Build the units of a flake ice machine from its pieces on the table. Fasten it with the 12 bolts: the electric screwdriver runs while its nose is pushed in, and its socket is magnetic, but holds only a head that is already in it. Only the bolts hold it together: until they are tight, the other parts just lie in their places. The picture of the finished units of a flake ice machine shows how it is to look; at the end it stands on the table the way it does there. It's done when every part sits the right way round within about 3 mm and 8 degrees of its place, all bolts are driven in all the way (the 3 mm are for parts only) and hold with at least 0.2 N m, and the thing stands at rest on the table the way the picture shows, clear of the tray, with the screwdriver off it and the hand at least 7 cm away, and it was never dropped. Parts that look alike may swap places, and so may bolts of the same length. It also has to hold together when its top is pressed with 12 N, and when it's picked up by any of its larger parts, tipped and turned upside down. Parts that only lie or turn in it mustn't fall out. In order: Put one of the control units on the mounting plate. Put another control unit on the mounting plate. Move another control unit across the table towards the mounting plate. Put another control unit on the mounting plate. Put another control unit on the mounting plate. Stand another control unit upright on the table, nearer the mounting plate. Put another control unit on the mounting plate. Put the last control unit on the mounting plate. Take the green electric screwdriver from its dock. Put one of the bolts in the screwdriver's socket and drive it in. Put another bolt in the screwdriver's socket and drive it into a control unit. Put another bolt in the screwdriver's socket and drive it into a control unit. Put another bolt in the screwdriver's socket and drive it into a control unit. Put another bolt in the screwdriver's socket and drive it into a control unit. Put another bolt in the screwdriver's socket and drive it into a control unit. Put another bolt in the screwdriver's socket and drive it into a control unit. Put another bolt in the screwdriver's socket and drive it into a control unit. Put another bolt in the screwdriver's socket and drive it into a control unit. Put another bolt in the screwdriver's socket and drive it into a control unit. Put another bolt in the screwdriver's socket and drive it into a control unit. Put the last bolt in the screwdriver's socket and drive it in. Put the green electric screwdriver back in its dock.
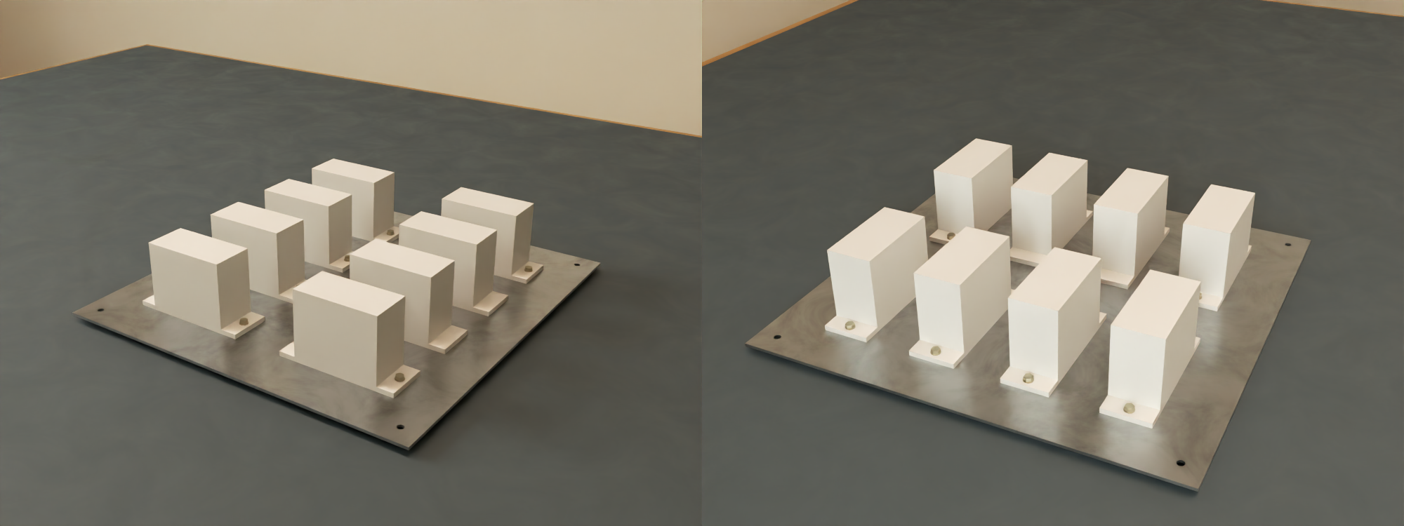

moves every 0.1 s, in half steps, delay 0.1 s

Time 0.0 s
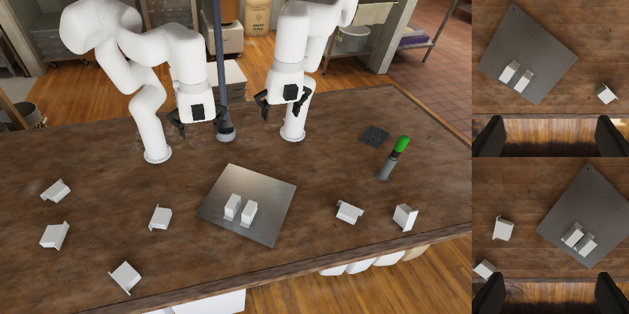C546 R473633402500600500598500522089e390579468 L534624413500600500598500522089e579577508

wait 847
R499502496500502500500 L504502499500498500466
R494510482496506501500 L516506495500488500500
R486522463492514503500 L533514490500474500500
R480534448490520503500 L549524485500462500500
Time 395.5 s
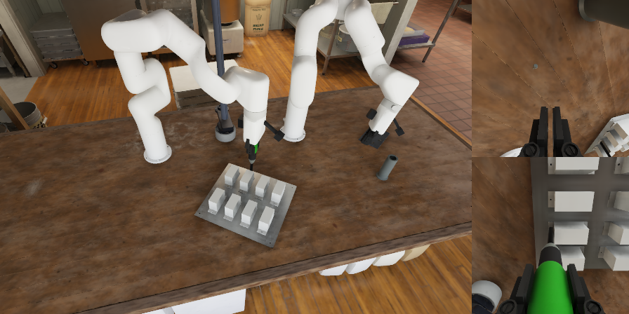C546 R516672428500600500458500409035e421577463 L638693460464591478468466412005e577576499

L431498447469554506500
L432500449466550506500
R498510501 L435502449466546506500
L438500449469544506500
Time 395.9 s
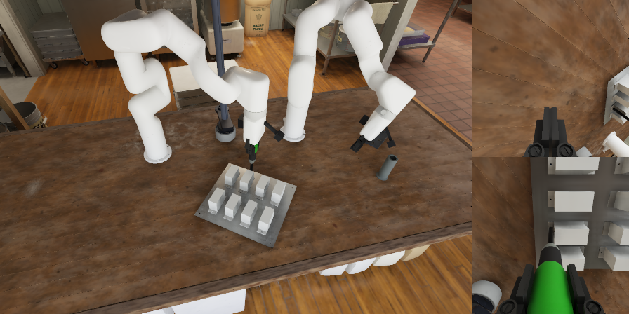C546 R516672428500600500458500409035e421577463 L624692448451583475439446442000e576576499

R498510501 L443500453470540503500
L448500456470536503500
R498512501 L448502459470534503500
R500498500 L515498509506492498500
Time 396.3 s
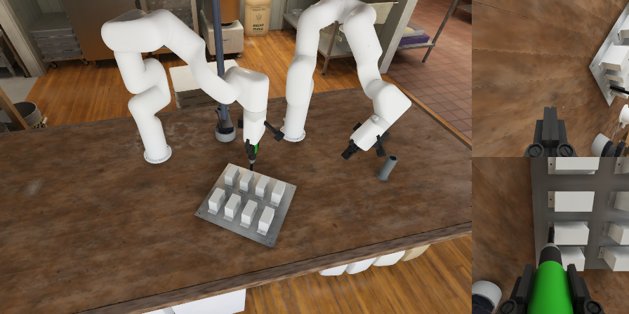C546 R516672428501600500458500409035e421577463 L611692437440576473428435477000e578577497

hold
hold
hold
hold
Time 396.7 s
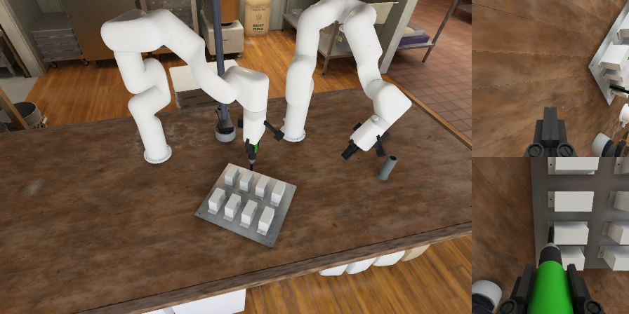C546 R516671428501600500458501409035e421577463 L612692438442577474428436474000e578577497

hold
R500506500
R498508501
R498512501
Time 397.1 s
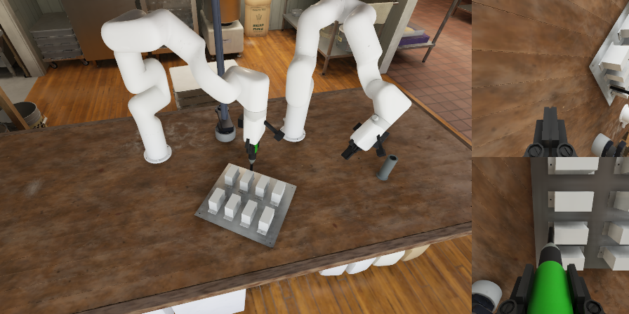C546 R516672428500600500458501409035e421577463 L613692438442577473428436473000e578577497

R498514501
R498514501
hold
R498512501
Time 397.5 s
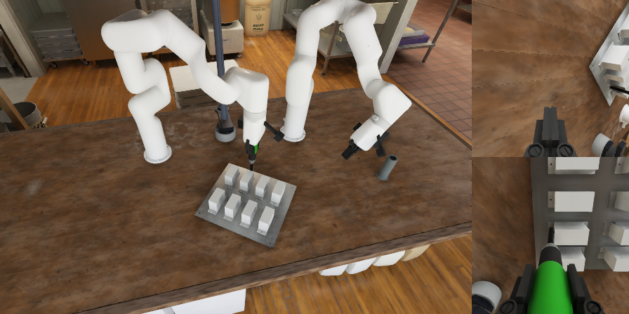C546 R516672428501600500458500409035e421577463 L613692438442577473428436473000e578577497

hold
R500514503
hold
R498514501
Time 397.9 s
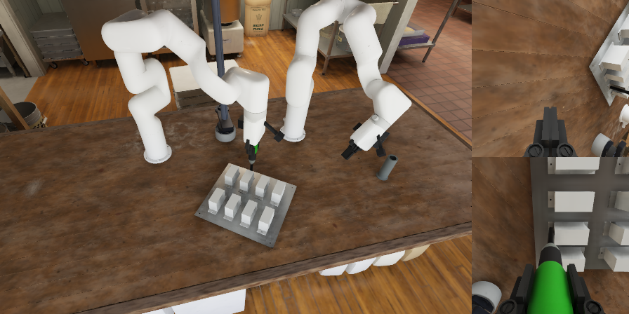C546 R516672428500600500458500409035e421577463 L613692438442577473428436473000e578577497

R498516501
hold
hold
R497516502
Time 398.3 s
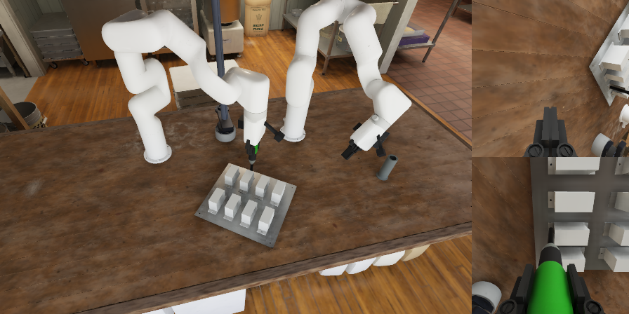C546 R517673428500600500458500409035e421577463 L613692438442577473428436473000e578577497

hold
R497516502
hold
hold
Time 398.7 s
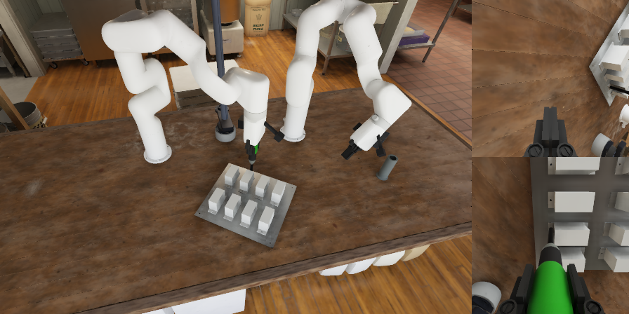C546 R517673428501600500458500409035e421577463 L613692438442577473428436473000e578577497

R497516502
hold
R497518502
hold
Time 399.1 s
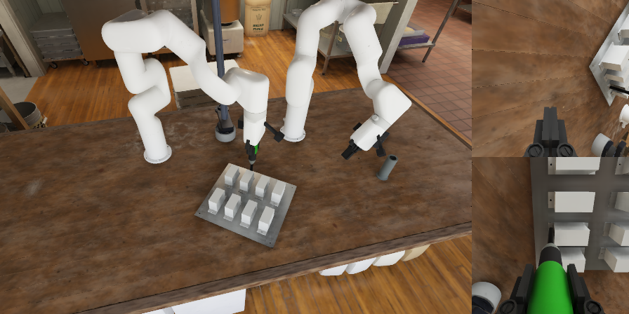C546 R517673428501600500458500409035e421577463 L613692438442577473428436473000e578577497

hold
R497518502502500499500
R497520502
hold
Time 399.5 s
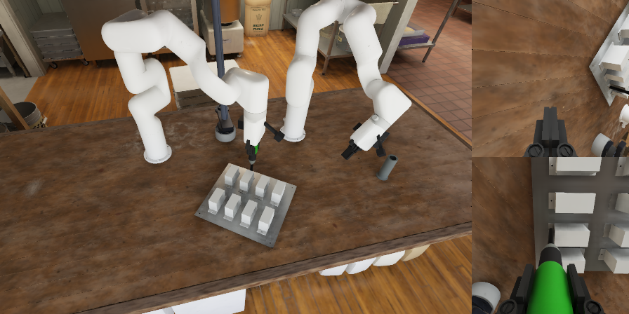C546 R517673428501600500458500409035e421577463 L613692438442577473428436473000e578577497

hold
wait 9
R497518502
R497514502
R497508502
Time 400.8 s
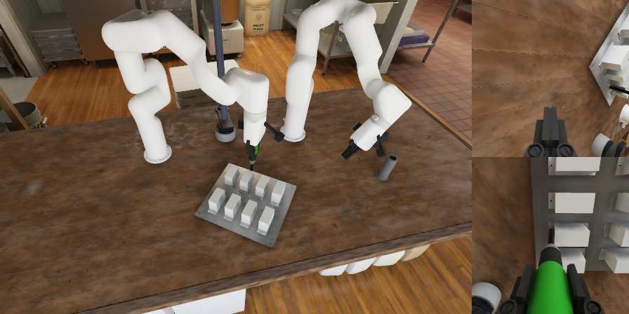C546 R517673428501600500458501409035e421577463 L613692438442577473428436473000e578577497

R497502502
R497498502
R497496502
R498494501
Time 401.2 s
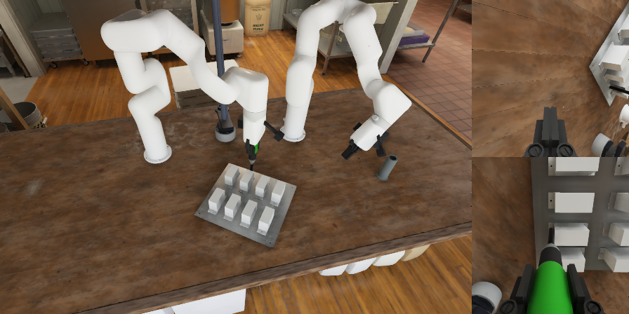C546 R517672428502600500458501409035e421577463 L613692438442577473428436473000e578577497

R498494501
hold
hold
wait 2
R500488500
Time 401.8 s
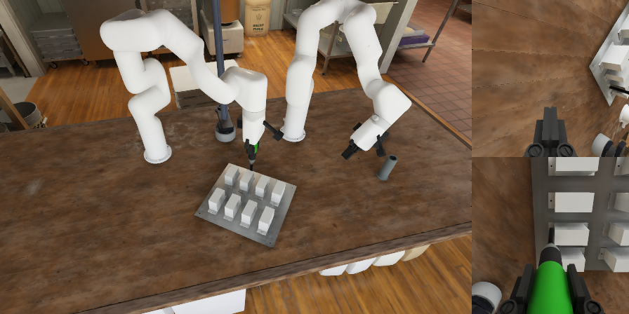C546 R516672428502600500458501409035e420577464 L613692438442577473428436473000e578577497

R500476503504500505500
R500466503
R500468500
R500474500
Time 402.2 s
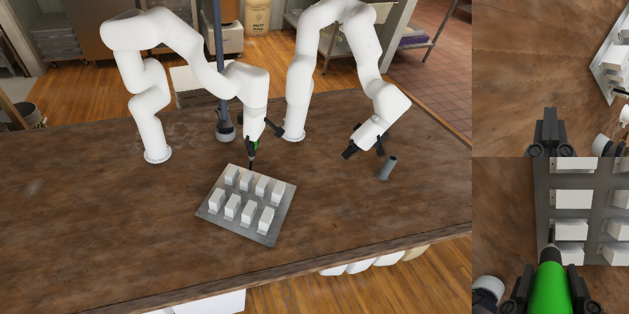C546 R516667428500600501458501409035e420577464 L613692438442577473428436473000e578577497

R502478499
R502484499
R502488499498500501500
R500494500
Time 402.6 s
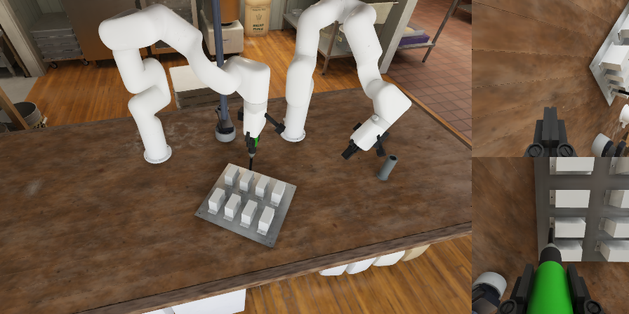C546 R516663428500600501458501409035e419577464 L613692438442577473428436473000e578577497

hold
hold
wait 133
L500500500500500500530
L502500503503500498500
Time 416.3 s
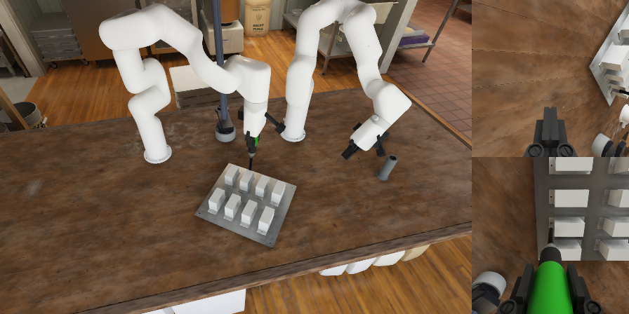C546 R516663428499600501458501409035e419577464 L613692438442577473428436473000e578577497

L506500505509500493500
L513498507515502486500
L520498512518504481500
L525496516522502476500
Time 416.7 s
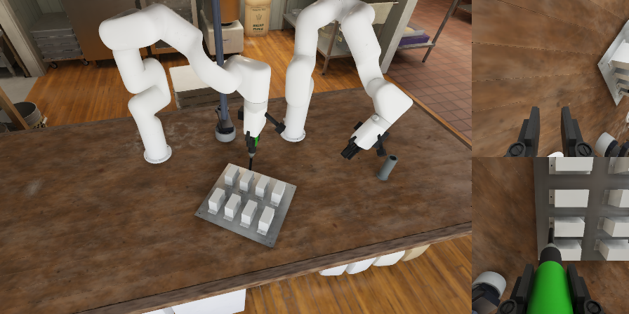C546 R516663428499600501458501409035e419577464 L615692440448583480423444469028e576576498

L526498518522502473500
L530496520521504468500
L532496521519502465500
L532494518513502465500
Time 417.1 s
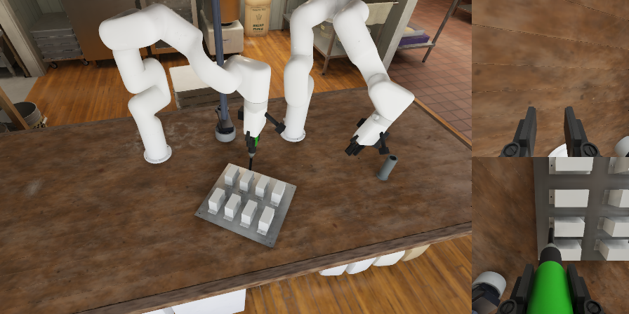C546 R516663428499600501458501409035e419577464 L621691444466594495413467463030e570576500

L530494520509502465500
L528494519504504469500
L525496516502504473500
L523498513500502477500
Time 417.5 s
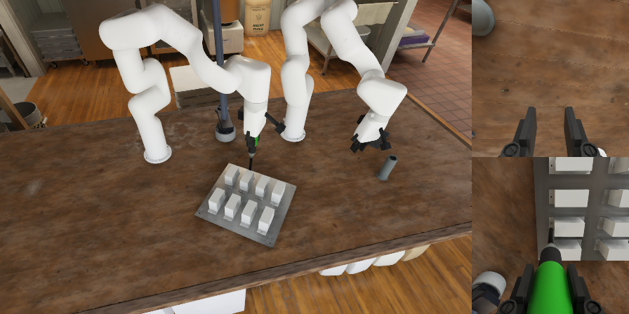C546 R516663428499600501458501409035e419577464 L627690448489599500407490464030e561577503

L516498511499502483500
L511498507498502491500
L505498504499500496500
hold
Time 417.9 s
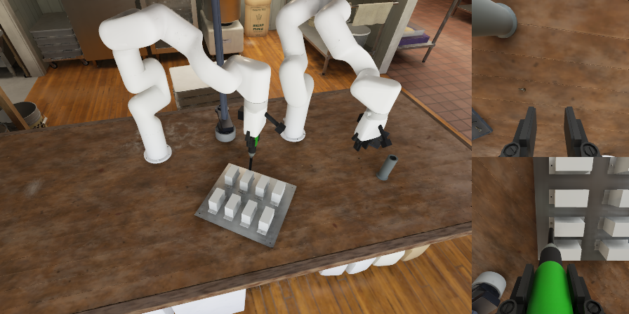C546 R516663428499600501458501409035e419577464 L631689450499600500406499465030e556578505

hold
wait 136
L500502500500504500479
L503502500500510500500
L505504504500518500500
